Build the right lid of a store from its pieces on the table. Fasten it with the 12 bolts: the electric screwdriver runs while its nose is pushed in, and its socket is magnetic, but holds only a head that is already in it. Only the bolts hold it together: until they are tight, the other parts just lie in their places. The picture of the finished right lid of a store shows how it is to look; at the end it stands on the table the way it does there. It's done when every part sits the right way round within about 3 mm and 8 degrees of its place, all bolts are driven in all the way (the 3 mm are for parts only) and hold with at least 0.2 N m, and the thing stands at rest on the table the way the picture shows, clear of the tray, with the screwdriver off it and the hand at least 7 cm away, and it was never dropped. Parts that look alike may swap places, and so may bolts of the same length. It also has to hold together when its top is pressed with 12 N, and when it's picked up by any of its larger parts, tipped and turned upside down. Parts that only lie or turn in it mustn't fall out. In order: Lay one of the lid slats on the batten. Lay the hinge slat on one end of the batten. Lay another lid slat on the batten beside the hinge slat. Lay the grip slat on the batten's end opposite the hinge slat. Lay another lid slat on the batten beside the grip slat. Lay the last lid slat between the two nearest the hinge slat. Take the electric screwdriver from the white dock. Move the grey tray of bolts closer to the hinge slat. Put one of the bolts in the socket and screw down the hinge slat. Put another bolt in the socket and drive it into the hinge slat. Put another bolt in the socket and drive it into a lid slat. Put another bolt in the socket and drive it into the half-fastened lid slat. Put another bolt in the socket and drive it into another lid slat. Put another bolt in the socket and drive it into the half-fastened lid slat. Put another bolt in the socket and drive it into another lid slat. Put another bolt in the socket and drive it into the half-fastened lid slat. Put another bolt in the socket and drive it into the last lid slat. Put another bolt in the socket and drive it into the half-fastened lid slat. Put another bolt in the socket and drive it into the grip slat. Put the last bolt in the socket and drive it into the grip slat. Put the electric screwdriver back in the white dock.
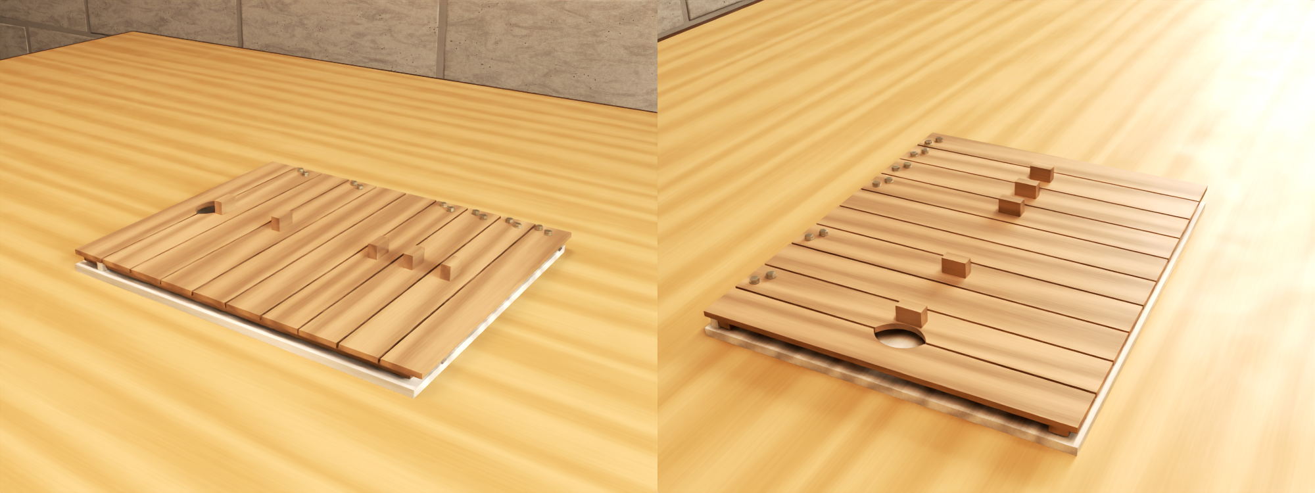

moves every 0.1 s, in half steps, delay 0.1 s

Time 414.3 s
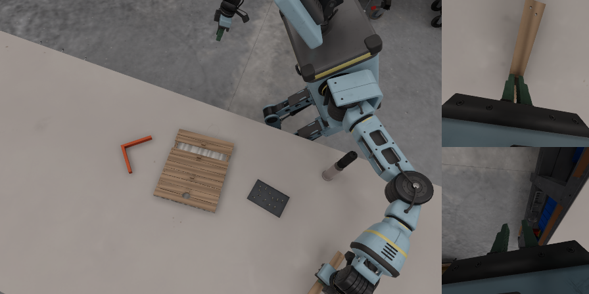C564 R511724500476597498496497400028e550672573 L601750244500600500572500430006e647681305

hold
hold
hold
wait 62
L496500505500506500500
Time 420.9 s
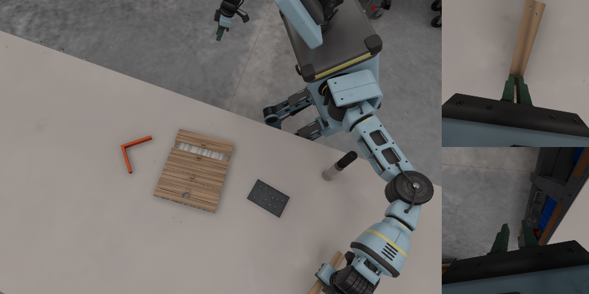C564 R511724500476597498496497400028e550672573 L602750244500600500572500430006e647681305

L489500513500514500500
L477498528500526500500
L464498544500540500500
L454500553500552500500
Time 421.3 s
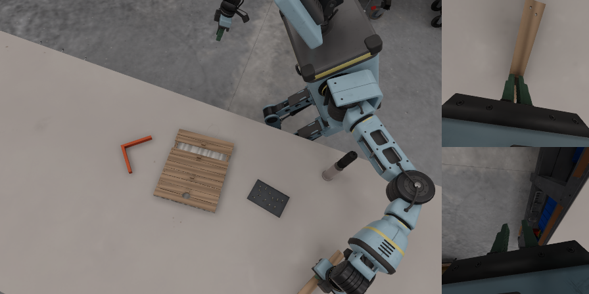C564 R511724500476597498496497400028e550672573 L598750249500600500561500421006e648681305

L449500558500556500500
L448500560500558500500
L448500560500558500500
L450498560502558501500e493508497
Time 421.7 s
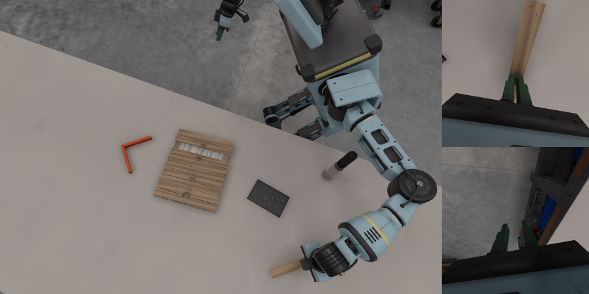C564 R511724500476597498496497400028e550672573 L587750261500600499523499403006e649680306

L452500561502558501500
L449500562500558500500
L450498560500556500500
L450498560500556500500
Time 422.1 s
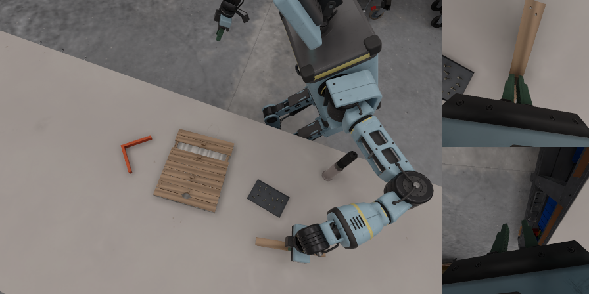C564 R511724500476597498496497400028e550673573 L576750274500600499479499402006e646681305

L450500560500558500500
L450500560500558500500
L450500560502558501500
L448498560502558501500
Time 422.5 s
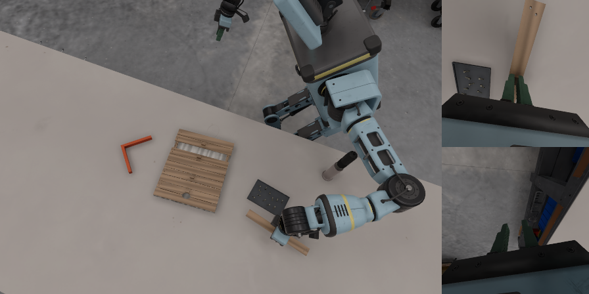C564 R511724500476597498496497400028e550673573 L565750287499600499440499420006e641682303

L448498560500556500500
L450498560500556500500
L452500561500558500500
L450500560500558500500
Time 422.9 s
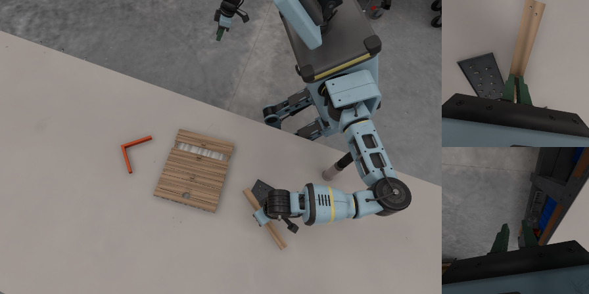C564 R511724500476597498496497400028e550673573 L554749300499600500412499453006e632685301

L448500560500556500500
L451500558500556500500e445510499
L451500558499558502500
L450500560499558502500
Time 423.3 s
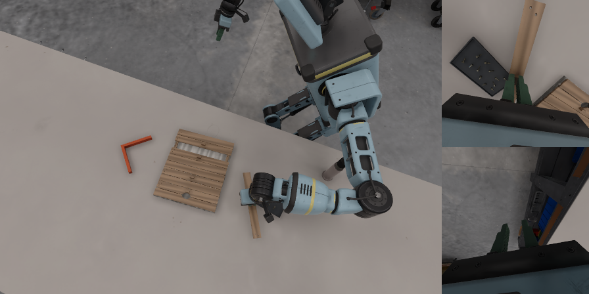C564 R510724500476597498496496400028e550672573 L543749313499600500400499494006e621688300

L451500563500558500500e437512504
L450498560500558500500
L450498560500556500500
L452500561500556500500
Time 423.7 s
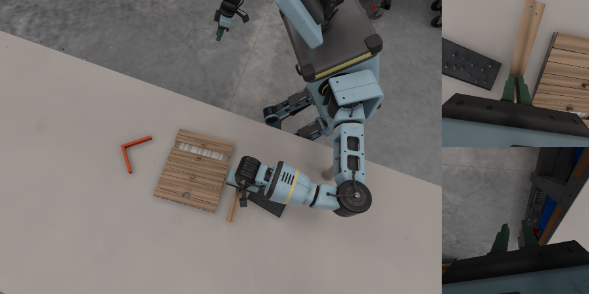C564 R511724500476597498496497400028e550672573 L532749326499600501407499537006e607690301

L450500560500558500500
L450500560500558500500
L450500560500558500500e433504524
L450498560499558502500
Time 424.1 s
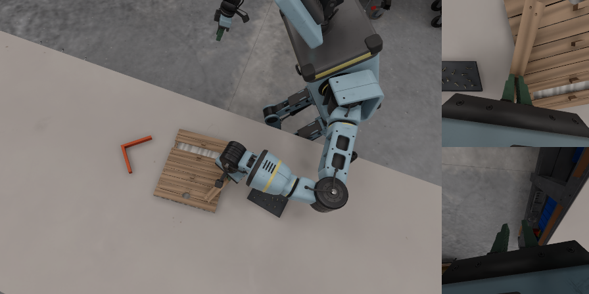C564 R511724500476597498496497400028e550672573 L521749339500600501432500573006e593693305

L452498561501556503500
L452500561502556501500
L450500560500558500500
L450500560500558500500
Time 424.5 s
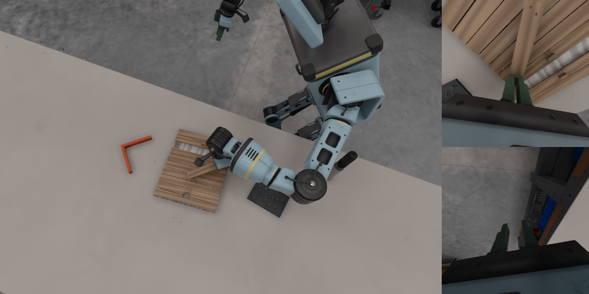C564 R511724500476597498496497400028e550672573 L510749352500600502469499595006e579695311

L451500558500558500500
L453500557499554502500e443496545
L454500555499552502500
L465510542499540502500
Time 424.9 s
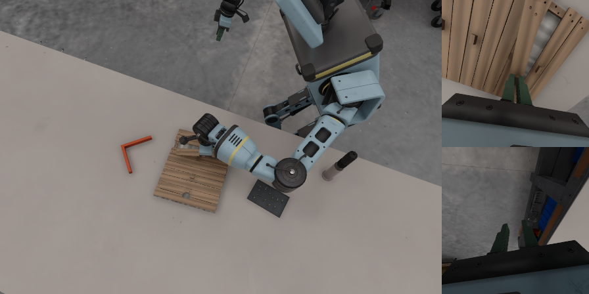C564 R511724500476597498496497400028e550672573 L499749364501600501511499599006e565695320

L480524525500524500500
L490532509500512500500
L497530503
L499520502
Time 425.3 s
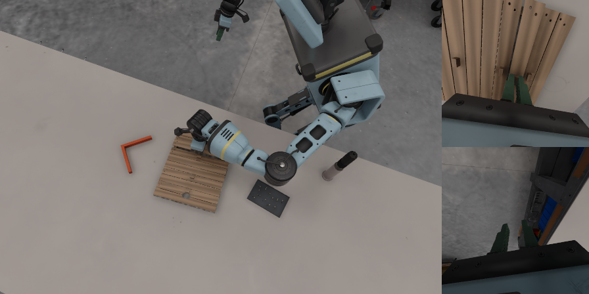C564 R511724500476597498496497400028e550672573 L495754369501600501527499596006e559697326

L500510500
L500504500
hold
hold
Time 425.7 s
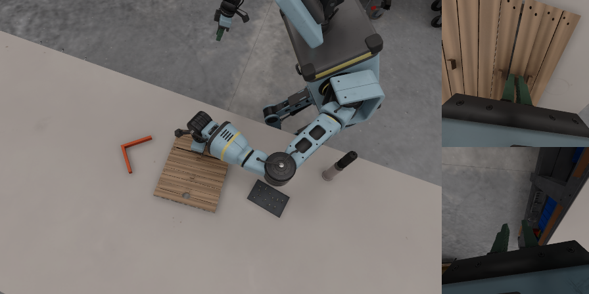C564 R511724500476597498496496400028e550672573 L495756369501600501527499596006e559698326

L500500500
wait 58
L498500499
hold
L498502499499500502500
hold
L500504500
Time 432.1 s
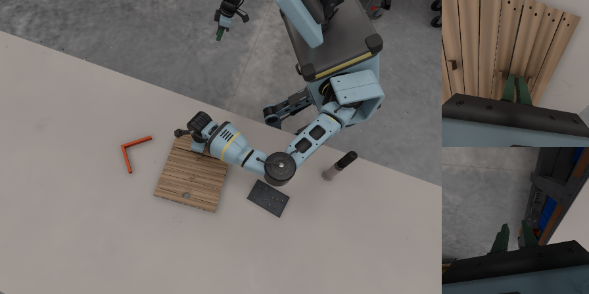C564 R511724500476597498496497400028e550672573 L495756369500600500527500596006e559698327

L500506500
L500506500
L500506500
L500506500
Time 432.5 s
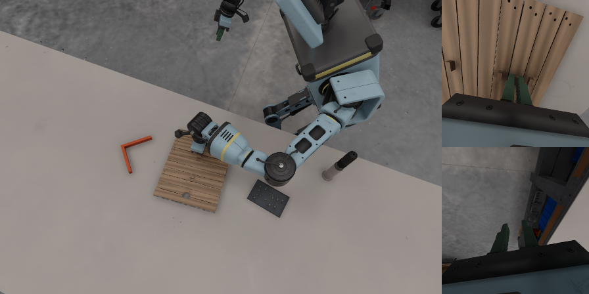C564 R511724500476597498496497400028e550672573 L495757369500600501527499596006e559699327

hold
L500504500
hold
hold
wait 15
